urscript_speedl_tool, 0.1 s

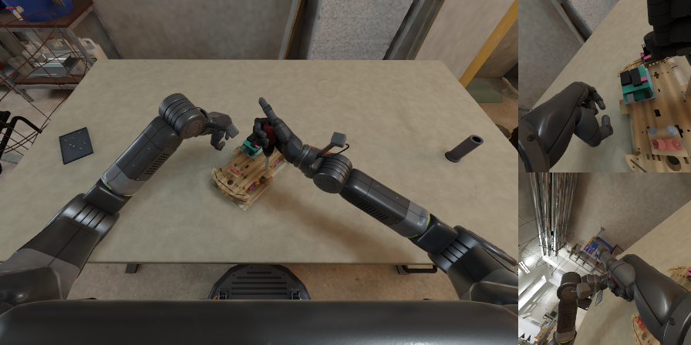R -34 354 327, -99 -9 -9, -8 -8 99, 0, tips 65 95 79, 21 36 75, 5 32 68, -11 32 67, -31 56 80. L -108 491 415, 1 100 0, -34 0 -94, 4, tips 18 -33 106, 18 -61 108, 6 -44 74, -10 -40 66, -21 -39 60. Base. Head 0 55. Camera 589, 0 85 53, 100 0 0

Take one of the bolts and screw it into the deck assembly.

speedl(in_tool([-0.005, 0.004, -0.006, 0.00, 0.00, 0.00]), a=5) # right
rq_move(255) # right
set_thumb([0.000, 0.000, 0.000]) # right
set_index([0.000, 0.000, 0.000]) # right
set_middle([0.000, 0.000, 0.000]) # right
set_ring([0.000, 0.000, 0.000]) # right
set_little([0.000, 0.000, 0.000]) # right
speedl(in_tool([0.000, 0.000, 0.000, 0.00, 0.00, 0.00]), a=5) # left
rq_move(245) # left
set_thumb([0.000, 0.000, 0.000]) # left
set_index([0.000, 0.000, 0.000]) # left
set_middle([0.000, 0.000, 0.000]) # left
set_ring([0.000, 0.000, 0.000]) # left
set_little([0.000, 0.000, 0.000]) # left
set_base([0.000, 0.000, 0.00])
set_head([0.00, 0.00])
